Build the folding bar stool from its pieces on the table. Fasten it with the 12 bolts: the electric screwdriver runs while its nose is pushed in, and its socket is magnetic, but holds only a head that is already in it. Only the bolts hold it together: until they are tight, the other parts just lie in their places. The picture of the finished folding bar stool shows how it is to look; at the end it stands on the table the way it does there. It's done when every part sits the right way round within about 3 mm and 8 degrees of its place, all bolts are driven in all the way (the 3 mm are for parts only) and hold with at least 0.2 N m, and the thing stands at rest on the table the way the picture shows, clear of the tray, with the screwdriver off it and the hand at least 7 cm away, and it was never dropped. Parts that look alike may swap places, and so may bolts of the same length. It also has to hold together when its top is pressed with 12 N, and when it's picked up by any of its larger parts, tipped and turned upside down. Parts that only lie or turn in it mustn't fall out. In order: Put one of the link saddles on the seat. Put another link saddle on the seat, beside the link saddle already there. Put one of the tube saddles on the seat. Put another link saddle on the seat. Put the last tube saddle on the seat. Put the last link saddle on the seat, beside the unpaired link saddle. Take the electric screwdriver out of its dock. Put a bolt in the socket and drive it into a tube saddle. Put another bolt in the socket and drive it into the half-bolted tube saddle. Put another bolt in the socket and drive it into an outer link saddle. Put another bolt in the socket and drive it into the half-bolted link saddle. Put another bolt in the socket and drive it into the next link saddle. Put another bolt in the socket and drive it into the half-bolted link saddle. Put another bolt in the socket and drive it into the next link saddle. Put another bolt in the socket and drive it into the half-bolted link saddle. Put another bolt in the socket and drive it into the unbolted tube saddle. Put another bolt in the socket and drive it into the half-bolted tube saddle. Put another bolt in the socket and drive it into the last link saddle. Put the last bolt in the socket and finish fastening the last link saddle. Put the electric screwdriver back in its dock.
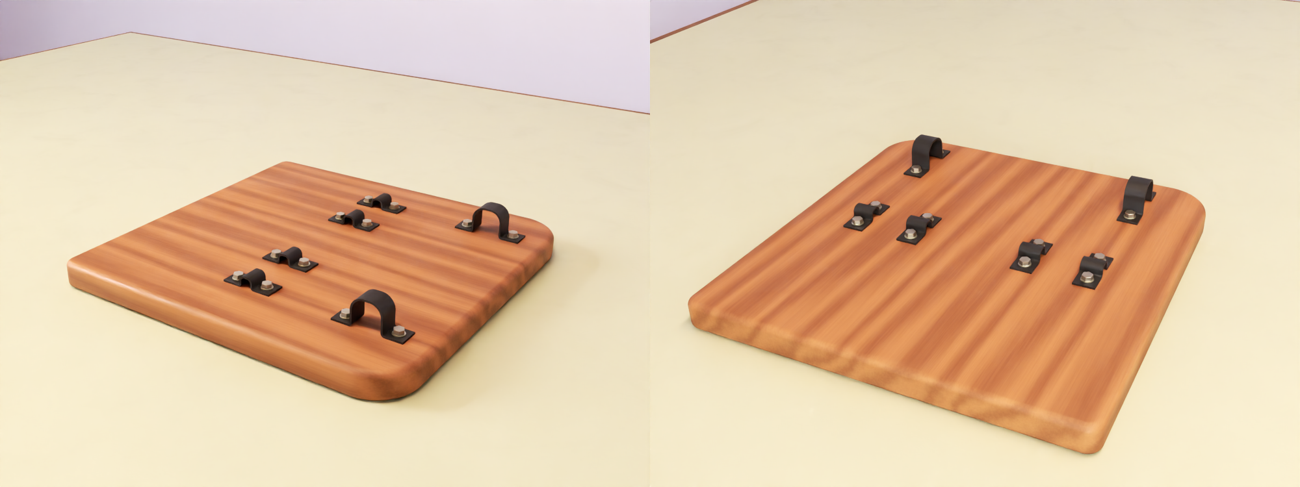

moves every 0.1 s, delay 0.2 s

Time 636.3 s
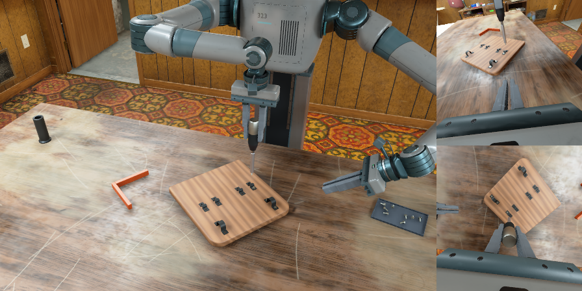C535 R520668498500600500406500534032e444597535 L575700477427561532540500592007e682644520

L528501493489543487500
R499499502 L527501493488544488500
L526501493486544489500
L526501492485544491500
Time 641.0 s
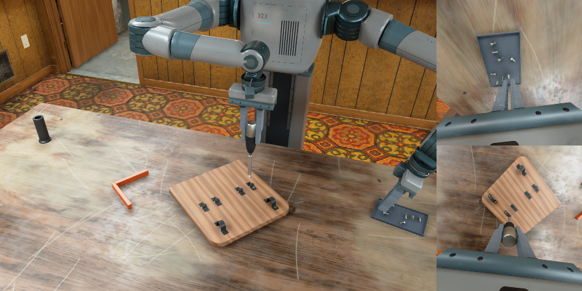C535 R519670498500600500406500534032e442599535 L618712469473595515451500413007e690628522

hold
hold
hold
hold
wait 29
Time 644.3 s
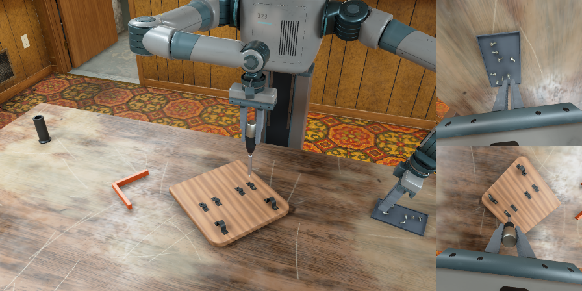C535 R519670498500600500406500534032e442599535 L618712469473595515451500413007e690628522

hold
hold
hold
hold
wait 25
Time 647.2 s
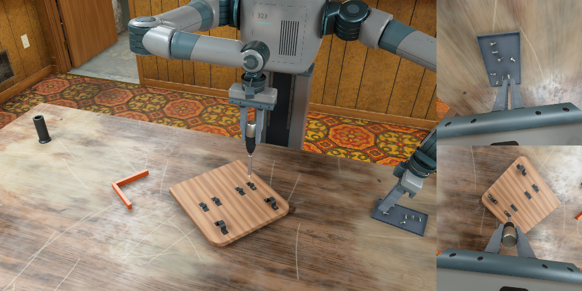C535 R519670498500600500406500534032e442599535 L618712469473595515451500413007e690628522

hold
hold
hold
hold
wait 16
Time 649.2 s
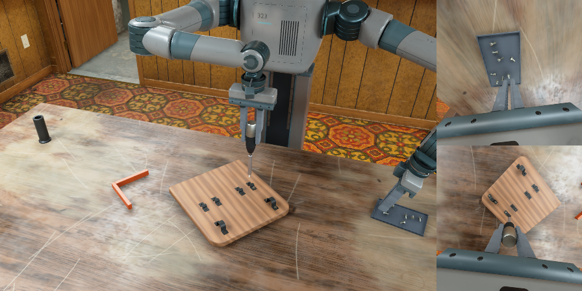C535 R519670498500600500406500534032e442599535 L618712469473595515451500413007e690628522

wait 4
R499499502
R499504501 L500500500
R500510501 L500501499
R500514500 L500504499
R500515500 L499506500
R500512500 L499507500
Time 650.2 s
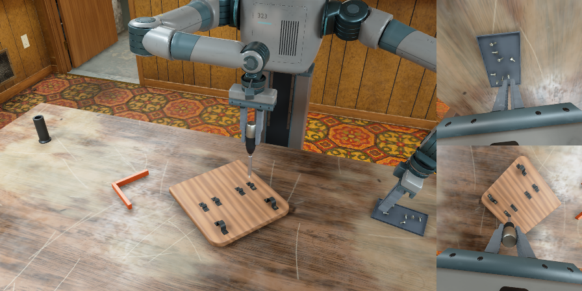C535 R519670498500600500406500534032e442600535 L618712469473595515451500413007e690628522

R500509500 L498506501
L499505501
R499503501
R499501501 L500502501
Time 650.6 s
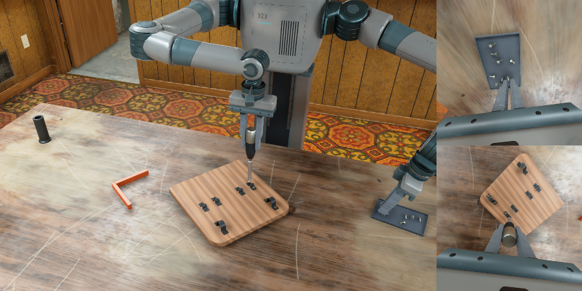C535 R519675498500600500406500534032e443603535 L618715468473595516451501413007e689629521

hold
R499500501
hold
L499499501500500500493
